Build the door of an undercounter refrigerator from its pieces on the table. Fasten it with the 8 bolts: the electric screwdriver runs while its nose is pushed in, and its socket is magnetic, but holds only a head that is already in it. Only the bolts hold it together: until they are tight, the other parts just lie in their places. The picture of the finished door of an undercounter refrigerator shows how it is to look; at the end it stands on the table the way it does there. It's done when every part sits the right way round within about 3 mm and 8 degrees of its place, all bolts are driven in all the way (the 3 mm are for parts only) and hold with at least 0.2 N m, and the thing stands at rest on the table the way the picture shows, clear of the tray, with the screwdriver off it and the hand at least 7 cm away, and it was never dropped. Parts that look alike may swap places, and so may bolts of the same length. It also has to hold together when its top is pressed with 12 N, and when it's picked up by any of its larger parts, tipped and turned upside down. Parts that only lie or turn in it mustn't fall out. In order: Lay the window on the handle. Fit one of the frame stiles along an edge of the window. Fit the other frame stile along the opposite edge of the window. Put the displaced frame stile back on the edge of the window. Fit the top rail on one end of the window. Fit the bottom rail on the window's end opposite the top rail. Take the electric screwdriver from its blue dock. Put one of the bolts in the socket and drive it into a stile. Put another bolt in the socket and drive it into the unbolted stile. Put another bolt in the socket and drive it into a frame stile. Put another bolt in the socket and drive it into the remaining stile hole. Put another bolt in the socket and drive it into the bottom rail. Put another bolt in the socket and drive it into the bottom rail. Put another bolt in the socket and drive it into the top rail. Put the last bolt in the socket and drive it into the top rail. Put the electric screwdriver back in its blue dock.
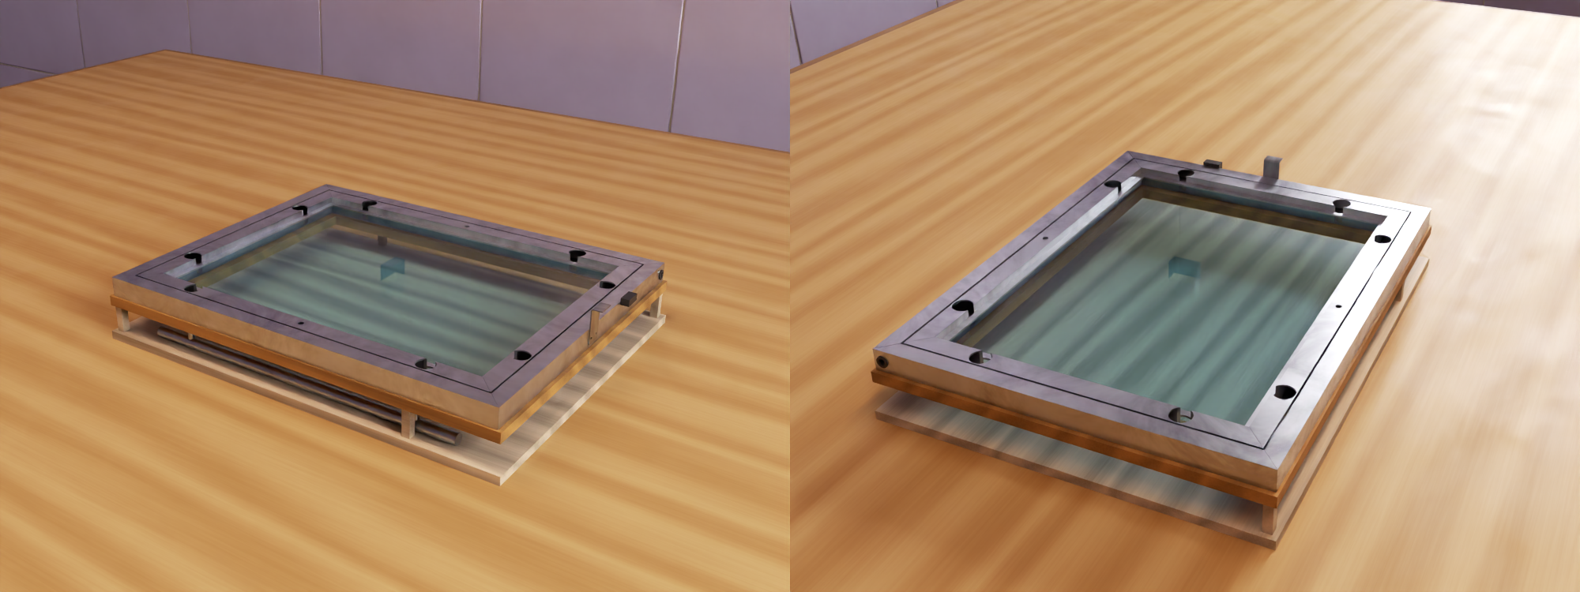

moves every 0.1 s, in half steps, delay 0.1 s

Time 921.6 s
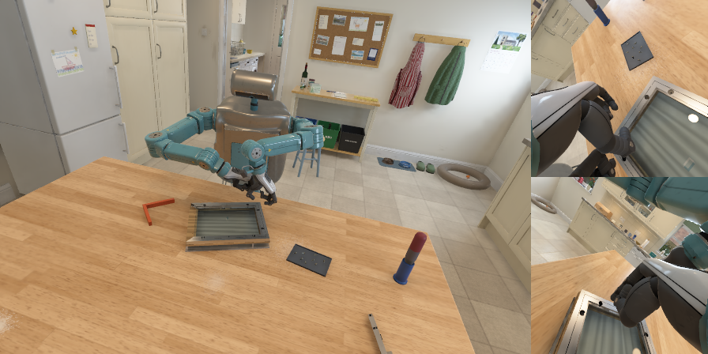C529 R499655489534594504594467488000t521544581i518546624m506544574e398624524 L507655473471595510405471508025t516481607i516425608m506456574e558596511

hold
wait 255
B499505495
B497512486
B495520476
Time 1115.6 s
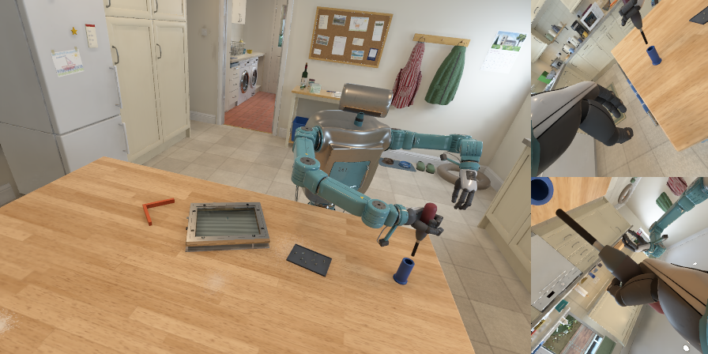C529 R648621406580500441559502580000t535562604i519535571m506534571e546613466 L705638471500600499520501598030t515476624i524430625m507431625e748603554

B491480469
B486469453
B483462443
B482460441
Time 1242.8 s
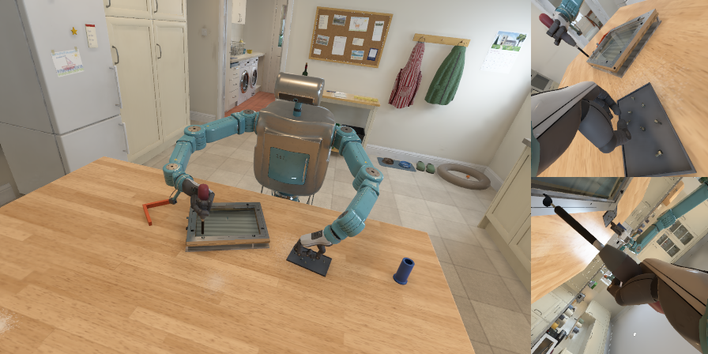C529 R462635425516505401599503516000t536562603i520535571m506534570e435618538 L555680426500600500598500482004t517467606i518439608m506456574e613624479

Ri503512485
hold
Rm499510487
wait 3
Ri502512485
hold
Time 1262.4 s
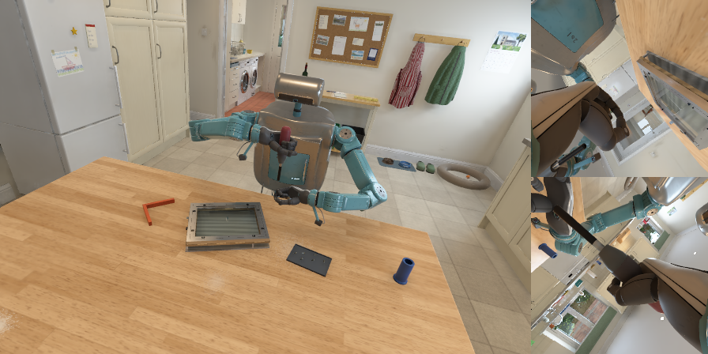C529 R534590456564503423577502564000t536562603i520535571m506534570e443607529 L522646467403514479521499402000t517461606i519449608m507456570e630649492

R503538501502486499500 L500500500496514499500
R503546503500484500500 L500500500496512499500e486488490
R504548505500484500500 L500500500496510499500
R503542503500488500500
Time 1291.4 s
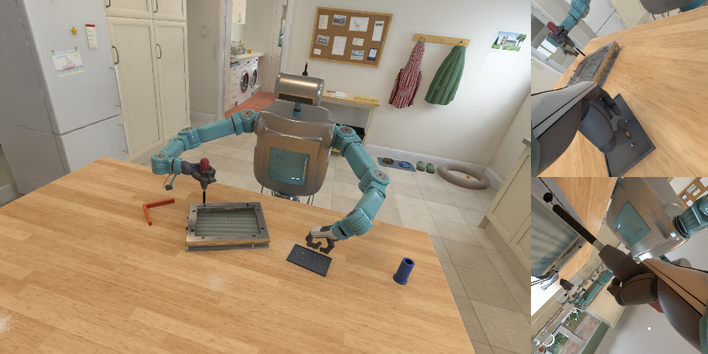C529 R464635479575502434566501575000t536562603i520535571m505534570e423628559 L566680436499600500587501450004t517467606i518440608m507456574e621627481

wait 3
Rm500510488
hold
hold
Rm501510488
hold
hold
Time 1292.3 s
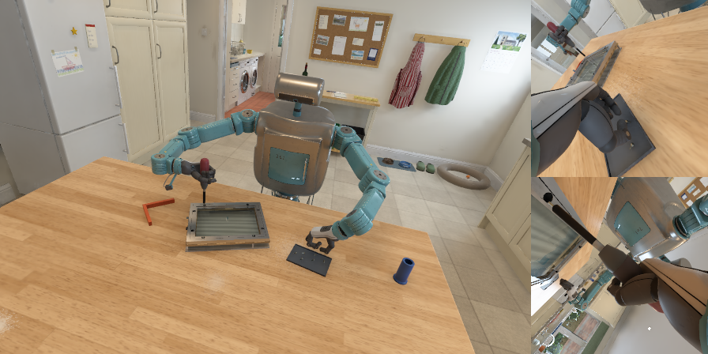C529 R464635479575502434566501575000t536562603i520535571m506534570e423628559 L566680436499600500587501450004t517467606i518440608m507456574e621627481

hold
hold
hold
hold
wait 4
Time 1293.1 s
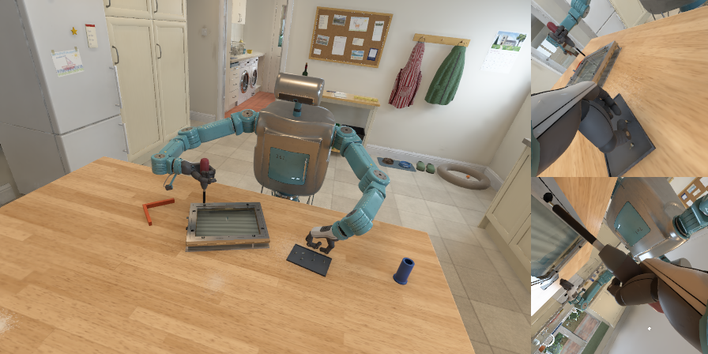C529 R464635479575502434566501575000t536562603i520535571m506534570e423628559 L566680436499600500587501450004t517467606i518440608m507456574e621627481

Rm500510488
hold
hold
hold
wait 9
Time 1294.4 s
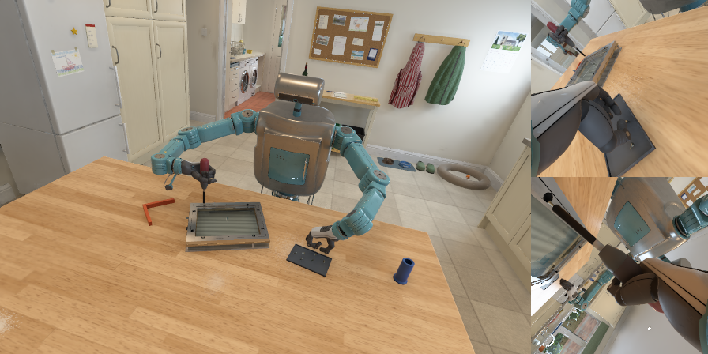C529 R464635479575502434566501575000t536562603i520535571m506534570e423628559 L566680436499600500587501450004t517467606i518440608m507456574e621627481

hold
hold
hold
hold
hold
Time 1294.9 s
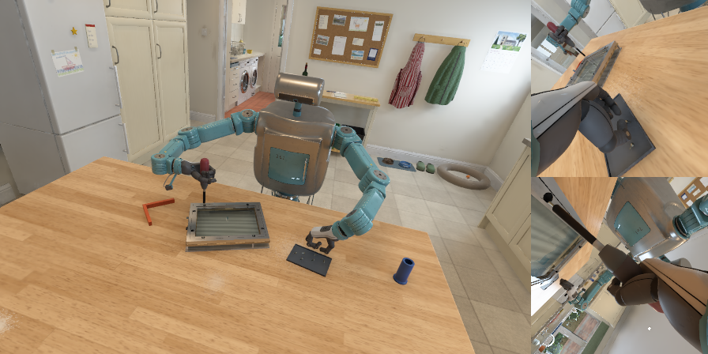C529 R464635479575502434566501575000t536562603i520535571m506534570e423628559 L566680436499600500587501450004t517467606i518440608m507456574e621627481

hold
hold
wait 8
Rm499510488
Ri502511484
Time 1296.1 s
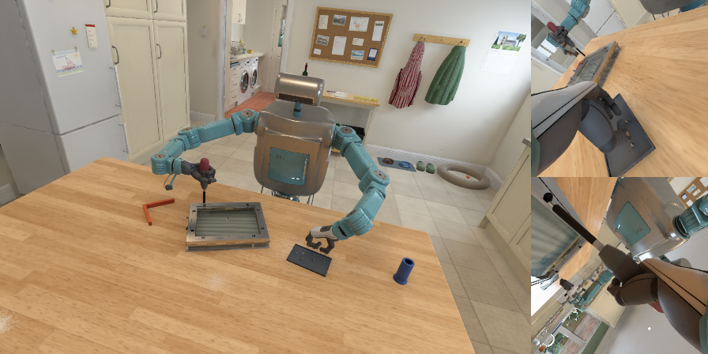C529 R464635479575502434566501575000t536562603i520535571m505534570e423628559 L566680436499600500587501450004t517467606i518440608m507456574e621627481

hold
Rm500510488
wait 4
Rm501510488
hold
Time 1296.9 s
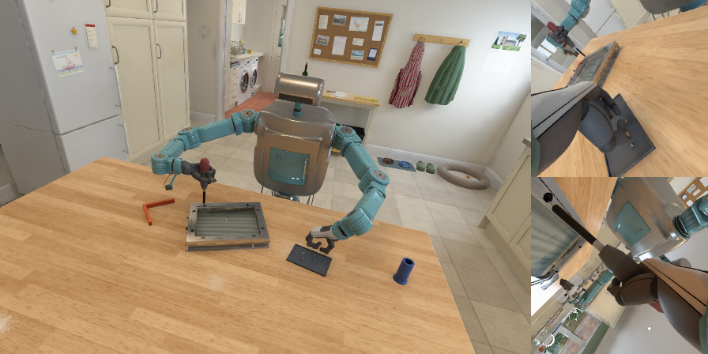C529 R464635479575502434566501575000t536562603i520535571m505534570e423628559 L566680436499600500587501450004t517467606i518440608m507456574e621627481

hold
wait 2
R501500502 L498504501
R501502502503500501500 L498508501
R499506503 L498514501
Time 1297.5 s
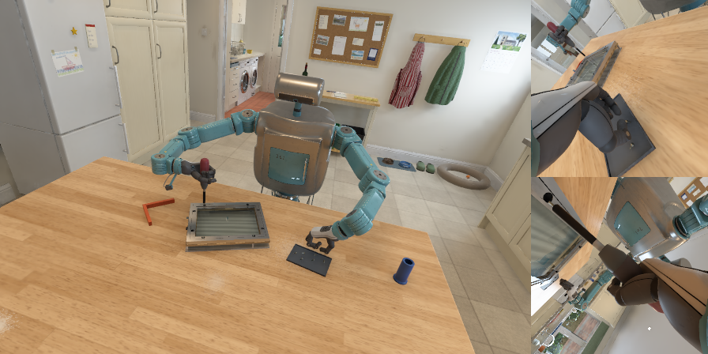C529 R464635479576502434566501576000t536562603i520535571m506534570e423628559 L566680436499600500587501450004t517467606i518440608m507456574e621627481

R498510501502500499500m500510488 L499520498
R500512500502500499500 L499524498
R502510499 L498524501499502498500
R501508502i502511485 L498520501
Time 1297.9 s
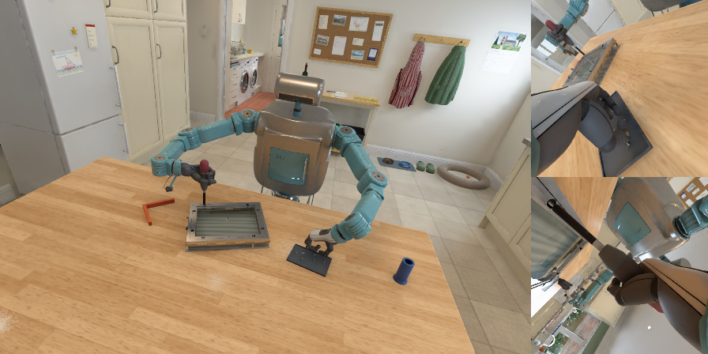C529 R464638479575502434566499576000t536562603i520535571m506534570e424629559 L566685436499600500587501450004t517467606i518440608m507456574e619629481

R501506502 L498514501
R500504500 L500510500
R500504500 Lt500499500i500502500
R500506500 L502502499t500495500i500505500
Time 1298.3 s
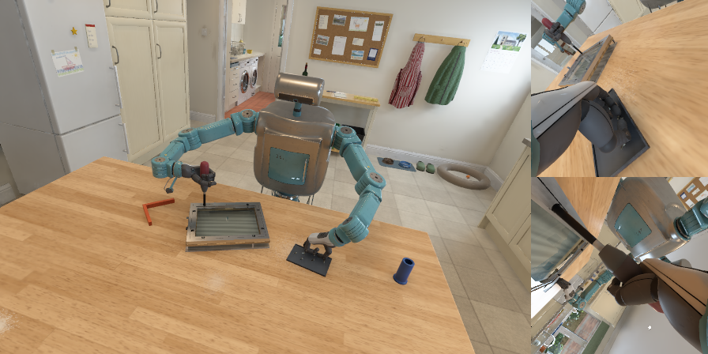C529 R464639479576502434566500576000t536562603i520535571m506534570e424630559 L565687436500600500586500450004t517467606i518440608m507456574e618630481

R500508500
R499508498 Li500505500
R499506498 Li500505500
Lt500499500
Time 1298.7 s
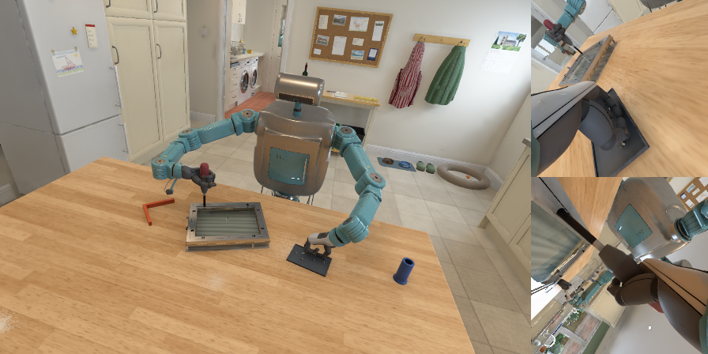C529 R464641479576502435566499576000t536562603i520535571m506534570e424631559 L566687436500600500586500450000t517462606i519445607m507456574e618630481

Lt500499500i500503500
Lt500497500
Lt500496500
Lt500499499m499500499
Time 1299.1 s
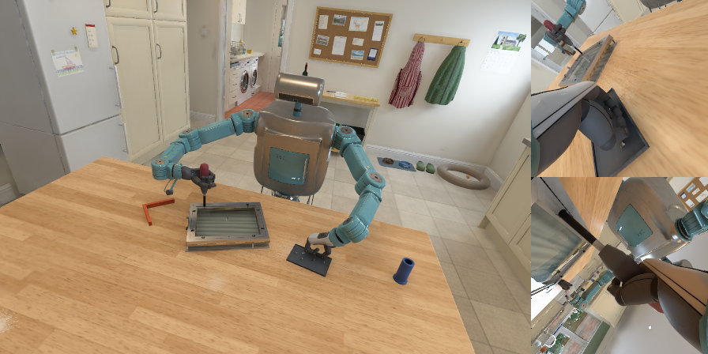C529 R464641479575502434566499575000t536562603i520535571m506534570e424631559 L566687436500600500586500450000t517461606i519448608m507456574e618630481

L500504500t501498498i501503498m500500497
hold
Li501504498m500500497
Lt500497499m500500497
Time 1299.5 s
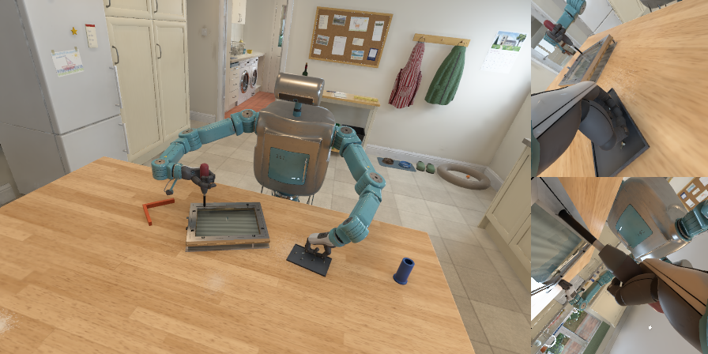C529 R464641479575502434566499575000t536562603i520535571m506534570e424631559 L565688436500600500586500450000t518461606i520448607m507456572e618630481

Lm500500497
L502500499t500498499i500503499m500500497
L502496499m500500497
L500490500i500502499
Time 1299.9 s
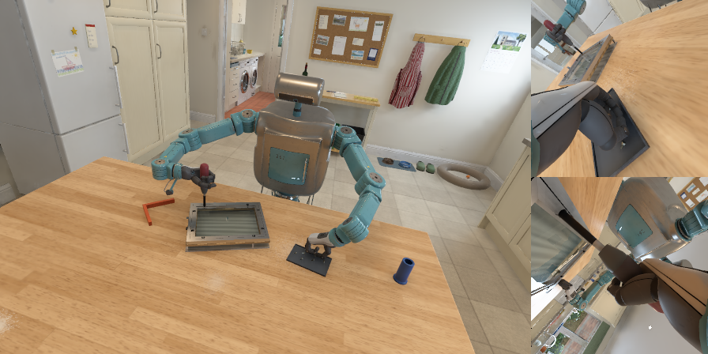C529 R464641479575502434566499575000t536562603i520535571m506534570e424631559 L566687436500600500586500450000t518461606i519448608m507456568e618630481

L498484501t500498499m500500499
L500484500m500500501
L502488499t500499500m500500502e506488498
L500492500
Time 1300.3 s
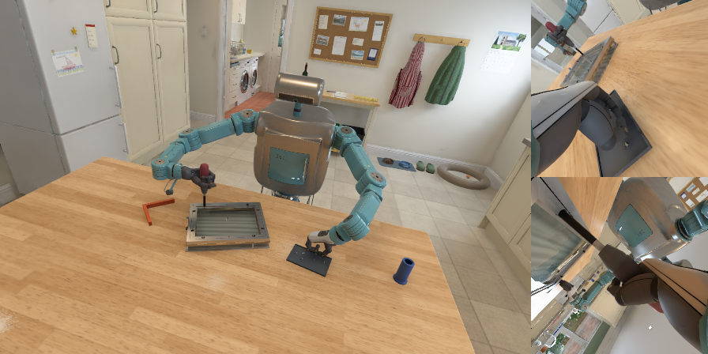C529 R464641479575502434566499575000t536562603i520535571m506534570e424631559 L566685436500600500586500450000t518461606i519448608m507456567e619628481

hold
Lm500500501
Rm499510489
Lm500500501
hold
R500502500
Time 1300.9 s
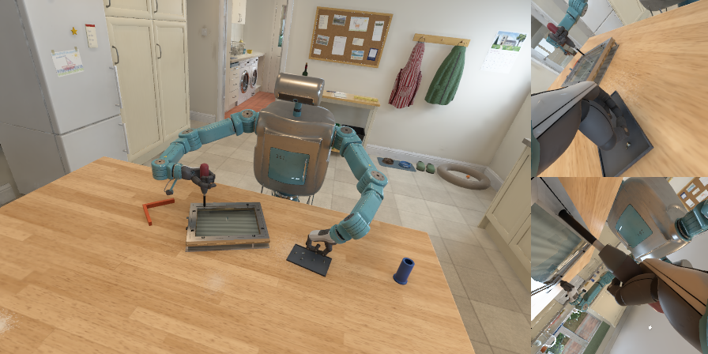C529 R464641479575502434566499575000t536562603i520535571m505534570e424631559 L566684436500600500586500450000t518461606i519448608m507456569e619628481

R500506500
R500512500m500510489
R500514500 Lm500500501
hold
Rm501510488
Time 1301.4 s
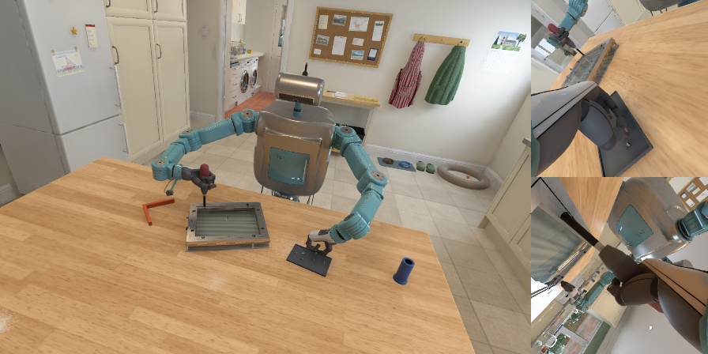C529 R464642479575503434566499575000t536562603i520535571m505534570e424631559 L566684436500600500586500450000t518461606i519448608m507456570e619628481

R500510500
L500500500
R500510500
R498512501
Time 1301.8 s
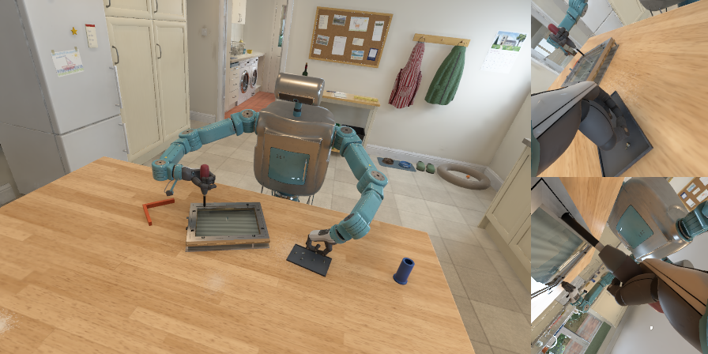C529 R464642479575503434566499575000t536562603i520535571m505534570e424631559 L566684436500600500586500450000t518461606i519448608m507456570e619628481

hold
hold
hold
hold
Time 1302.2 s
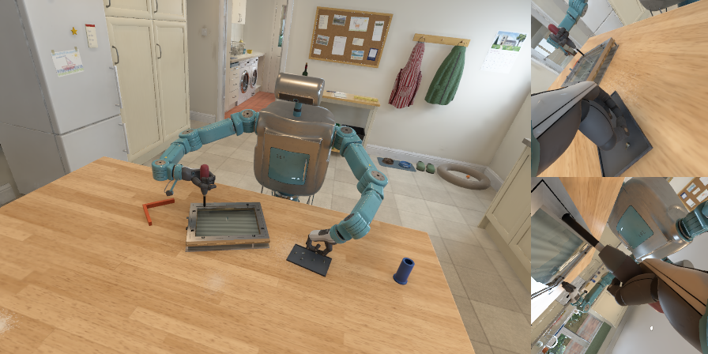C529 R464642479575504434566499575000t536562603i520535571m505534570e424631559 L566684436500600500586500450000t518461606i519448608m507456570e619628481

hold
hold
R500512500
hold
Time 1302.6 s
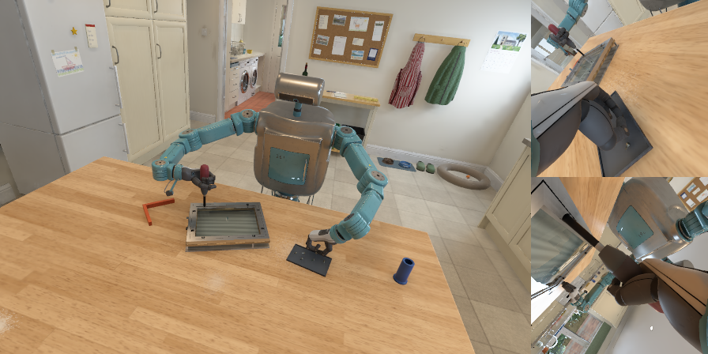C529 R464643479575503434566499575000t536562603i520535571m505534570e424631559 L566684436500600500586500450000t518461606i519448608m507456570e619628481

hold
hold
hold
hold
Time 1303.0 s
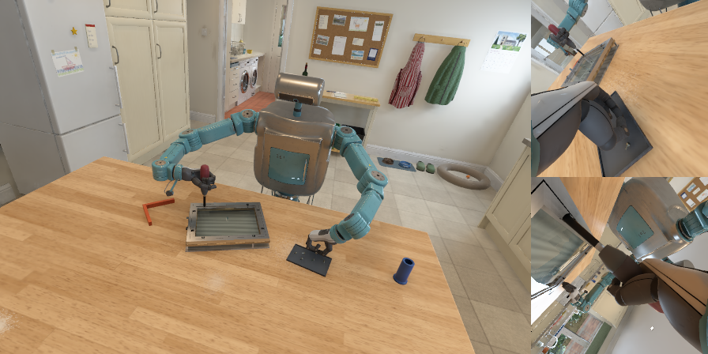C529 R464643479575504434566499575000t536562603i520535571m505534570e424631558 L566684436500600500586500450000t518461606i519448608m507456570e619628481

hold
R498512501
hold
hold
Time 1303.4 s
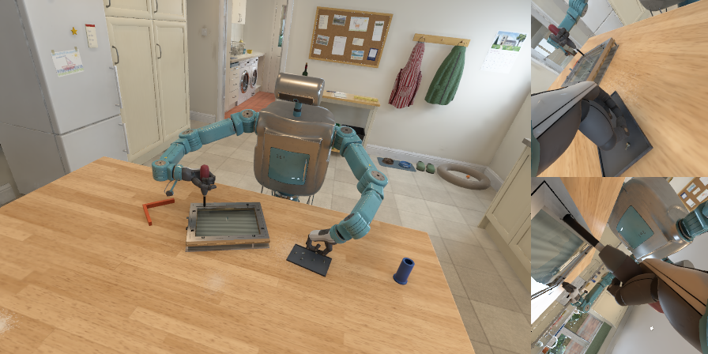C529 R464643479575504434566500575000t536562603i520535571m505534570e424631558 L566684436500600500586500450000t518461606i519448608m507456570e619628481

hold
hold
R498512501
Rm500510489
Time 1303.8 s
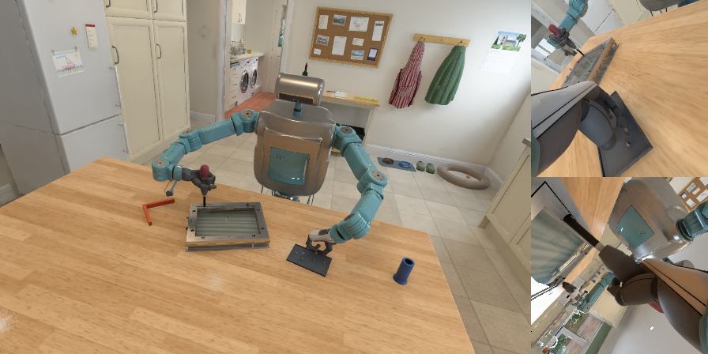C529 R464643479575504434566499575000t536562603i520535571m505534570e424631558 L566684436500600500586500450000t518461606i519448608m507456570e619628481

hold
R500512500
hold
hold
